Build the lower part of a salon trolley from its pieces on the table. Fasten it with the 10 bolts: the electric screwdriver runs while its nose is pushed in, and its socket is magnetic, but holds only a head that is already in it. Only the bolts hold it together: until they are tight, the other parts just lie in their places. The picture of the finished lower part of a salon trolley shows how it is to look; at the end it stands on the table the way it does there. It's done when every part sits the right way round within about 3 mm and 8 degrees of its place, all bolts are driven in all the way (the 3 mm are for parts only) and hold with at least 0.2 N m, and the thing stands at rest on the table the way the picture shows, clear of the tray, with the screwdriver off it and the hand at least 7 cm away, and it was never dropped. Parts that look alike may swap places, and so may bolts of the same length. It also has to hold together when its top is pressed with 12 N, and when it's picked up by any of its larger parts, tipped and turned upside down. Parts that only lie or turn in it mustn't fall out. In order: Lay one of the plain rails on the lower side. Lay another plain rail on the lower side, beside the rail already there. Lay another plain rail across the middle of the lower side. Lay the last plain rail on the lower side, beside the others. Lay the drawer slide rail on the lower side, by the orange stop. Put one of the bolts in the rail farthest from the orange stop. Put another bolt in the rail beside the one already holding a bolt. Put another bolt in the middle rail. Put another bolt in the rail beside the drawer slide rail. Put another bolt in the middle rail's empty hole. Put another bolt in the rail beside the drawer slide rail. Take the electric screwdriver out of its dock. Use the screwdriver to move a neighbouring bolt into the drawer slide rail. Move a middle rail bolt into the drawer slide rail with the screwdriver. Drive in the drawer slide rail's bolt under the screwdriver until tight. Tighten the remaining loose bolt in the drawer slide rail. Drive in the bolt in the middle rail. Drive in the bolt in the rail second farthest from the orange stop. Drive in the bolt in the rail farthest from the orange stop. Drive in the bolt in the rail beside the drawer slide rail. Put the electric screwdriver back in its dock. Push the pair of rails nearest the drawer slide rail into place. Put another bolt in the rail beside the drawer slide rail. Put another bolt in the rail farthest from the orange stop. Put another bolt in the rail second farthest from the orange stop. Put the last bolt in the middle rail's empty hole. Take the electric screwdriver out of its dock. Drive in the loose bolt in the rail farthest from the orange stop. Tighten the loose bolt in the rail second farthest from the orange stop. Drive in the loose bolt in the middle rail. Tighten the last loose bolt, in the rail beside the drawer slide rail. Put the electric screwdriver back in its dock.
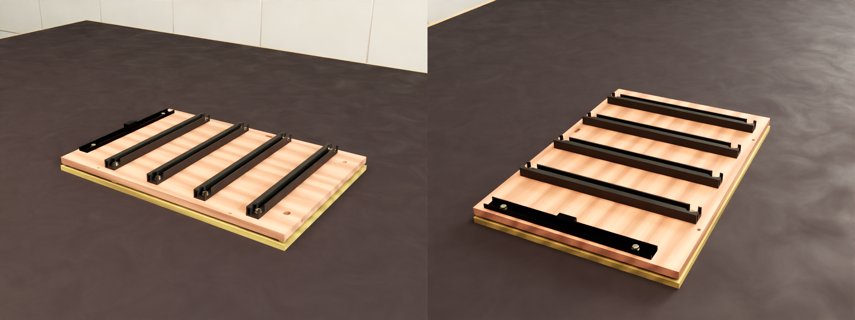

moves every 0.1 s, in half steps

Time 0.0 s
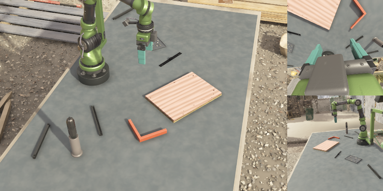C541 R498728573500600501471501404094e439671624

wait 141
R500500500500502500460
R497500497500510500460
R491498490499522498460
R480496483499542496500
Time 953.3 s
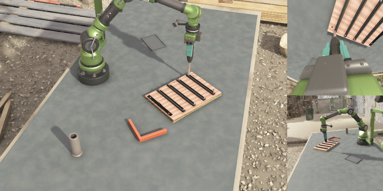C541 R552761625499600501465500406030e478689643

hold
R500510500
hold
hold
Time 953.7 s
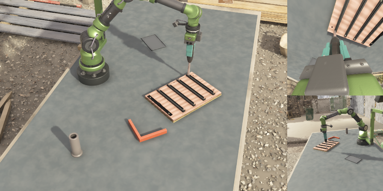C541 R552762625499600501465500406030e479689643

hold
hold
hold
hold
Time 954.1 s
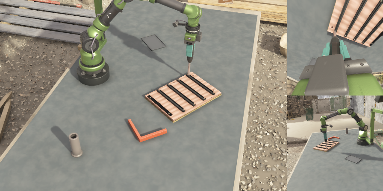C541 R552762625498600501465500406030e479689643

R500510500
hold
hold
hold
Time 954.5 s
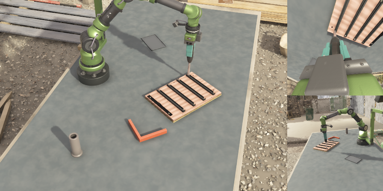C541 R552762625499600501465500406030e479689643

hold
hold
R502510499
hold
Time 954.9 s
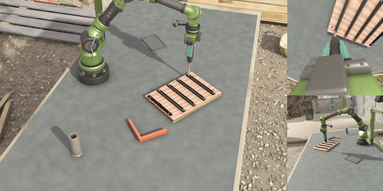C541 R552762625498600501465500406030e479689643

hold
hold
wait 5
R500504500
R499500498
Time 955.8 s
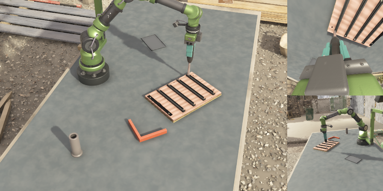C541 R552762625498600501465500406030e479689643

R499498498500498500500
R502498499500496500500
R500496500500494500500
R500496500500494500500
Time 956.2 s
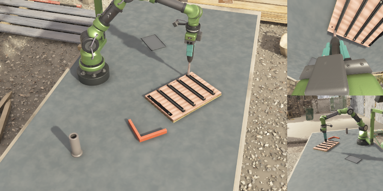C541 R552761625498600501467501405030e479689642

R499490498
R501486497
R501486497
hold
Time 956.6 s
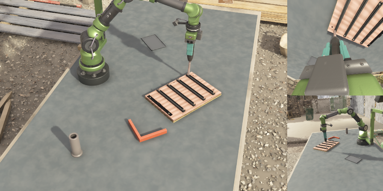C541 R552759625498600501469501405030e478688642

hold
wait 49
R500496500
R497488499
R492480494
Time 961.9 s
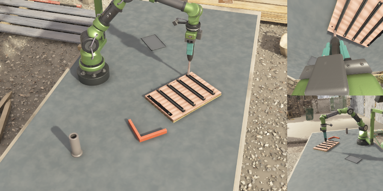C541 R552758625498600501469501405030e478688642

R476478482500502500500e480484502
R459482469500504500500
R448490462500504500500
R446498462498506501500
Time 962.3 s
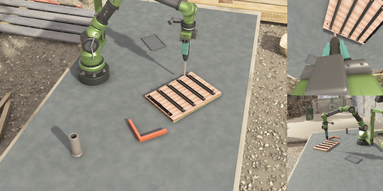C541 R545755619499600501467501406030e472683641

R463508474
R481516487
R494516494
R497512499
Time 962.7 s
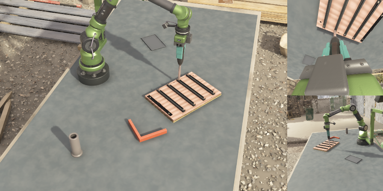C541 R539758615498600501465500406030e469681640

R498506501
R498504501
R499500503
R501500504
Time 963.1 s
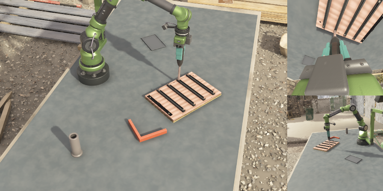C541 R539759615498600501465500406030e469681640

R505500503
R506500500
R503500497
R501500496
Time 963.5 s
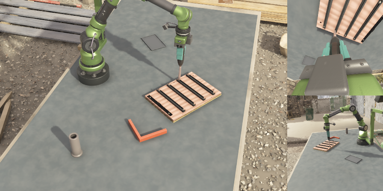C541 R540759615498600501465500406030e470682640

R498500494
hold
R496500499
R496502501
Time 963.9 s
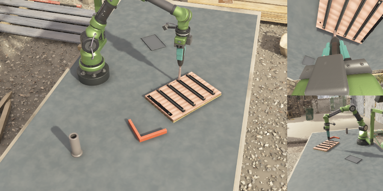C541 R539759615499600501465500406030e469681640

hold
R501506502
R501510502
R501512502
